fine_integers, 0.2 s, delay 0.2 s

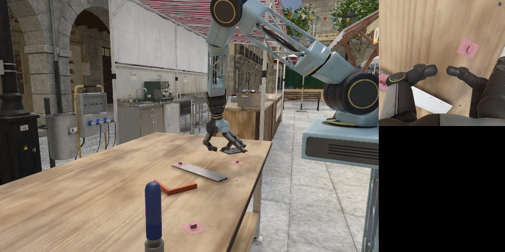R 612 -164 835, 0 -20 -98, -95 -31 7, 19, tips 0 -22 158, 30 124 157, 0 20 161, -30 124 157. Base. Camera 82 1012 1177, 51 -84 -16, -86 -52 0
61209,-16428,83488,24144,-17300,1701,1878,0,-2199,15842,3034,12441,15730,0,2009,16066,-3034,12442,15728,0,0,0

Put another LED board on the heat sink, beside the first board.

55521,-21445,82625,20885,-20750,1246,1920,0,-2187,15846,3034,12447,15749,0,2019,16059,-3034,12448,15748,-6,0,-2
